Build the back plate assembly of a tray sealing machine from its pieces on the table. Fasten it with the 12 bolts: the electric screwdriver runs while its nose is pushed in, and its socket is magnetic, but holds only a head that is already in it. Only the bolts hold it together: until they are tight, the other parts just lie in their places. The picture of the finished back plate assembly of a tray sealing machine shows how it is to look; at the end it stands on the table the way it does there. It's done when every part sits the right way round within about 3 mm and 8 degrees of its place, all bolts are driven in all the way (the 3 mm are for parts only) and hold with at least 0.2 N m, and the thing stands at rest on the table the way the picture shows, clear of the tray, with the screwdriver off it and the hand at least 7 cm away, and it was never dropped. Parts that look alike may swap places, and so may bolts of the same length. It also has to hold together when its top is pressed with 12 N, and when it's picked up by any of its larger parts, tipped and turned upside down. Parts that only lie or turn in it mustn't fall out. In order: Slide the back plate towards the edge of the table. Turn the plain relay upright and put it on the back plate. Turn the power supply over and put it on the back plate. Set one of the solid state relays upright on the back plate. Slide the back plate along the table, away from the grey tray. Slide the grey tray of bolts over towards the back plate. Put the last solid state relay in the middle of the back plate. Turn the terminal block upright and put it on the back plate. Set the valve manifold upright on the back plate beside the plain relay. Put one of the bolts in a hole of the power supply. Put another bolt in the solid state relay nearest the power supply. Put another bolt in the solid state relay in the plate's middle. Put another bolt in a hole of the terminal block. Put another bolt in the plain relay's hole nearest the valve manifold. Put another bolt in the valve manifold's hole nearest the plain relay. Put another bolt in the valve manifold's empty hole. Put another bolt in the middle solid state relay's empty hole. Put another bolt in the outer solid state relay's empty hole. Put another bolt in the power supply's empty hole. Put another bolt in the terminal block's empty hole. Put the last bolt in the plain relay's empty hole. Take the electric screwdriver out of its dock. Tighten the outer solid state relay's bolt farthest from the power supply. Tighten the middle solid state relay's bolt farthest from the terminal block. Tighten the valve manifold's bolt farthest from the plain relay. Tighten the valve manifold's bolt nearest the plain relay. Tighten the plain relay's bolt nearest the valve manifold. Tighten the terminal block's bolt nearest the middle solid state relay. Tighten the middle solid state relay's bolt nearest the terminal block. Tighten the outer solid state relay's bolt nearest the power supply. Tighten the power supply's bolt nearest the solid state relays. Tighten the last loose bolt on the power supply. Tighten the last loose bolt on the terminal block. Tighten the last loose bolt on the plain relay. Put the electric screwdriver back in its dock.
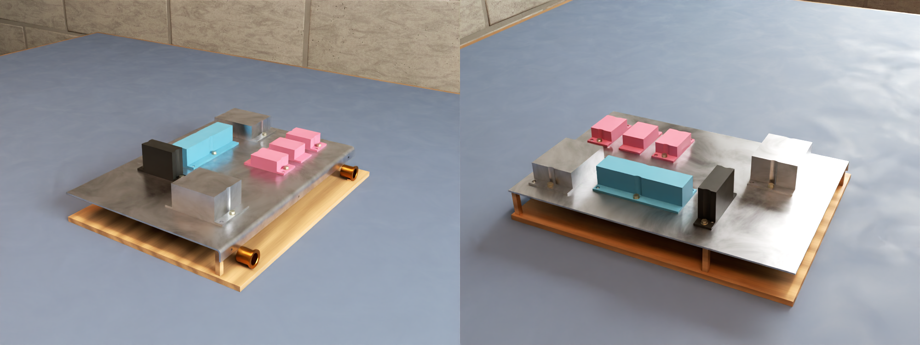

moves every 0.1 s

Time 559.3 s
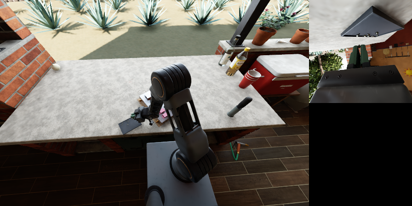C554 R461668340424564512484499401006e514556309 E496554

R523489528499487485500
R523489527500487485500
R524490526500486484500
R525491527500486483500
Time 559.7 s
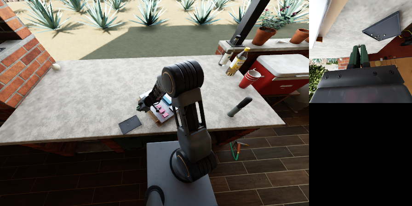C554 R471663352439579498504500400006e521554309 E496554

R526493528502486483500
R526495528503485483500
R526497528503484483500
R527499528504484482500
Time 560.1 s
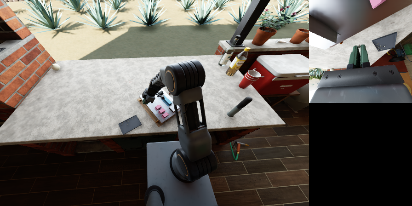C554 R481660363459591491523501403006e522556312 E496554

R528499528505484482500
R528499529506485483500
R527500528507485484500
R526501526507485485500
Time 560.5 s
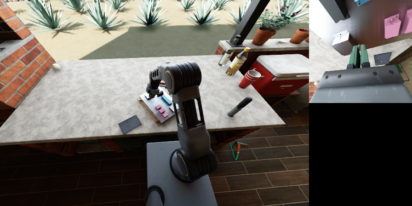C554 R495660378488599495547501411006e522560316 E496554

R522503520506487488500
R516505515505491492500
R509506508503494495500
R505505503501497497500
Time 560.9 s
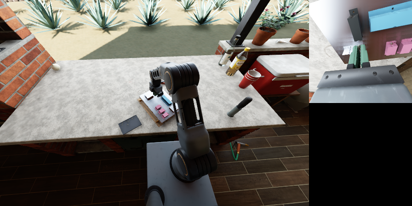C554 R502661386502600502559500419006e522562319 E496554

hold
R500501500
hold
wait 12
R501502500
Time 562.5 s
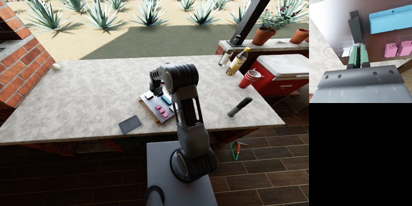C554 R503662386503600502559500420006e522563319 E496554

R502504500
R502505500
R501505500
R500506500
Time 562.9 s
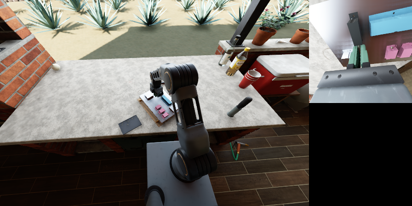C554 R503664386503600502559500419006e522563320 E496554

R500506500
R500505500
R500505500
R500506500
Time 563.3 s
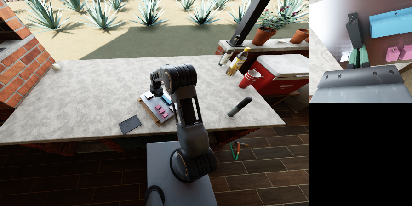C554 R503666386503600502559500420006e522565321 E496554

R500506500
R500505500
R500505500
R500504500
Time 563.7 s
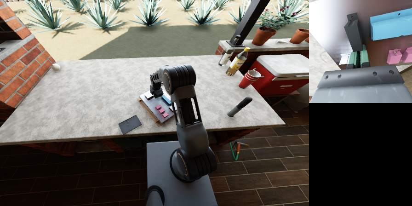C554 R503669386503600502559500420006e522566322 E496554

R500503500
R500502500
R500502500
R500500500
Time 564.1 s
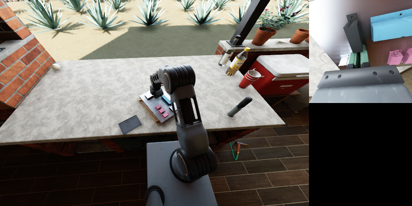C554 R503669386503600502559500419006e522566322 E496554

hold
hold
hold
hold
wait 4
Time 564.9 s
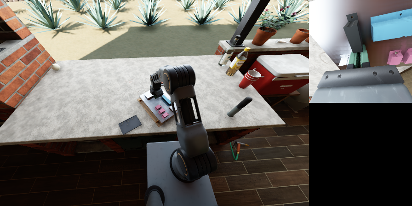C554 R503669386503600502559500420006e522566322 E496554

R500501501
hold
R500502500
hold
R500502499
R500501499
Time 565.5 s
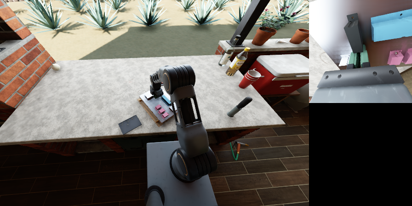C554 R503669386503600502559500420006e522566322 E496554

R501501499
hold
R501502500
hold
R500501500
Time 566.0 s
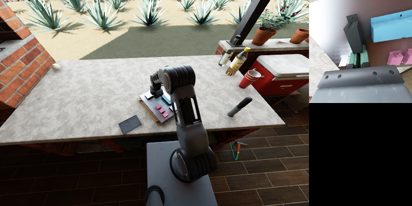C554 R503670386503600502559500420006e522566322 E496554

R499500500
R499500500
R499501499
R499502499
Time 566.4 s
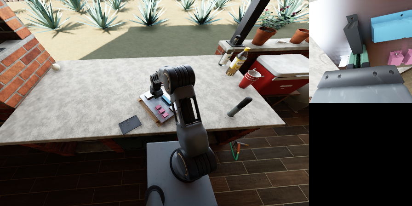C554 R503670386503600502559500420006e521567322 E496554

R500502498
R501502499
hold
R501502500
R500502500
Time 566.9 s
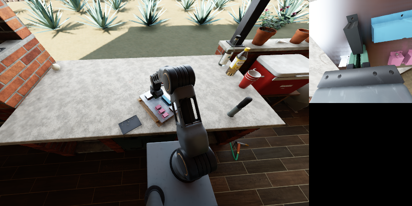C554 R503670386503600502559500420006e522567323 E496554

hold
R499502500
R498501499
hold
hold
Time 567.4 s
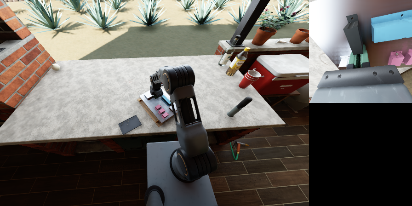C554 R503670386503600502559500420006e521567322 E496554

R499501499
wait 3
R499501499500500500515
R499501499500500500505
hold
hold
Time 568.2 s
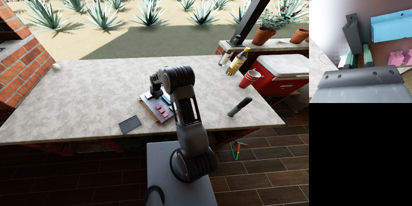C554 R503670386503600502559500420021e521567322 E496554

R499500500
R499498500
R500495499
R500489499
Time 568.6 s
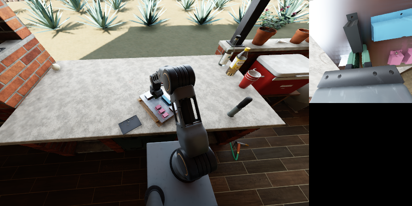C554 R503669386503600502559500419011e521566322 E496554

R499485500
R500483500
R500484500500500500515
R501488500
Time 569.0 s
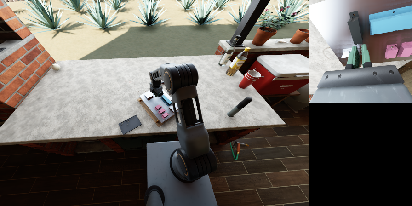C554 R503662386503600502559500420013e522563319 E496554

R500493500
hold
hold
hold
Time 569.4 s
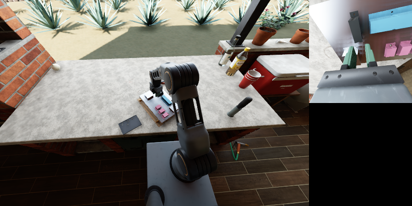C554 R503661386503600502559500420026e522562319 E496554

hold
hold
hold
hold
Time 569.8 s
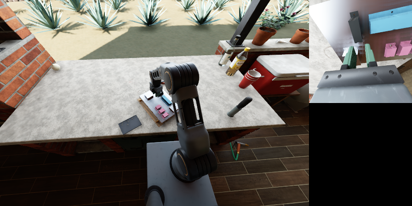C554 R503661386503600502559500420026e522562319 E496554

hold
hold
hold
hold
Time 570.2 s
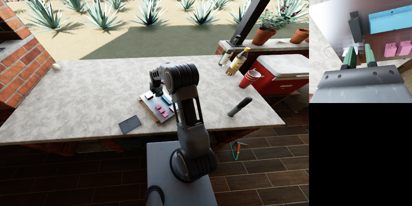C554 R503661386503600502559500420026e522562319 E496554

hold
hold
hold
hold
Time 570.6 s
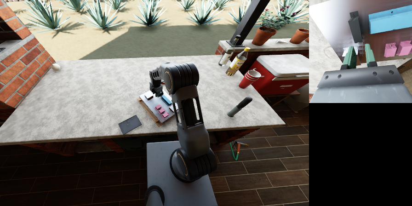C554 R503661386503600502559500420026e522562319 E496554

hold
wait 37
R500498500
R499496499499500501500
R495494495498502503500
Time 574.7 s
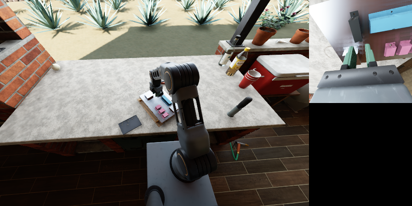C554 R503660386502600502559500420026e523562319 E496554

R490493490497505505508
R482494483495509508500
R475495476493512511500
R471498472493514514500
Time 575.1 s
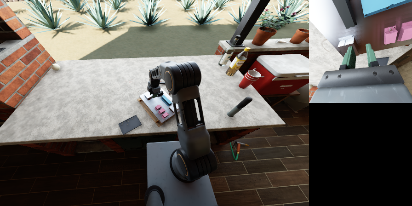C554 R495658378491599495549500413034e522559315 E496554

R469500470493515516500
R469501470493516517500
R469501469494516517500
R469502469495516517500
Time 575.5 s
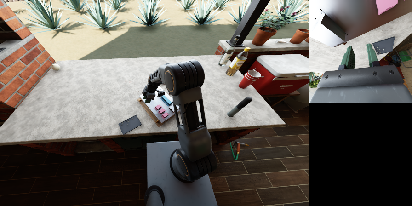C554 R482658365466593491527500404034e522555311 E496554

R469504470497516518500
R471506471498515518500
R473508471498514517500
R474509471499514516500
